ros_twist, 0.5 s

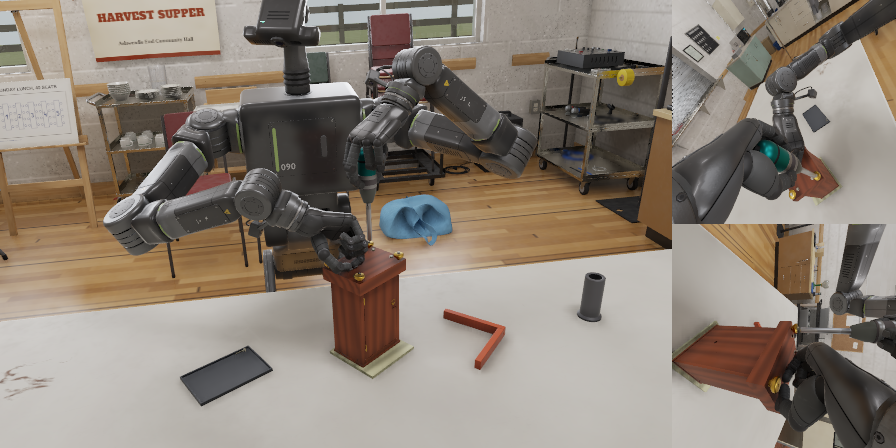R 498 52 195, 58 40 -71, -57 82 1, 0, tips 17 39 105, 19 56 107, 6 43 73, -10 41 64, -21 39 59. L 405 97 336, 2 -4 -100, -50 86 -4, 26, tips 15 -28 124, 23 -68 125, 6 -70 125, -10 -43 56, -21 -42 51. Base. Camera 1332 -71 654, -91 10 -40, 13 99 -5

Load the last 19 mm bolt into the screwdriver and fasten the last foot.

right_twist: {linear: {x: 0.000, y: -0.003, z: 0.039}, angular: {x: -0.05, y: 0.00, z: 0.04}}
right_gripper: {position: 0.000}
right_thumb: {thumb_x: 0.000, thumb_y: 0.000, thumb_z: 0.000}
right_index: {index_x: 0.000, index_y: 0.000, index_z: 0.000}
right_middle: {middle_x: 0.000, middle_y: 0.000, middle_z: -0.002}
right_ring: {ring_x: 0.000, ring_y: 0.000, ring_z: 0.000}
right_little: {little_x: 0.000, little_y: 0.000, little_z: -0.002}
left_twist: {linear: {x: 0.001, y: -0.001, z: 0.075}, angular: {x: 0.00, y: 0.00, z: 0.00}}
left_gripper: {position: 0.012}
left_thumb: {thumb_x: 0.000, thumb_y: 0.000, thumb_z: 0.000}
left_index: {index_x: 0.000, index_y: 0.000, index_z: 0.000}
left_middle: {middle_x: 0.000, middle_y: 0.000, middle_z: 0.000}
left_ring: {ring_x: 0.000, ring_y: 0.000, ring_z: 0.000}
left_little: {little_x: 0.000, little_y: 0.000, little_z: 0.000}
cmd_vel: {linear: {x: 0.000, y: 0.000}, angular: {z: 0.000}}
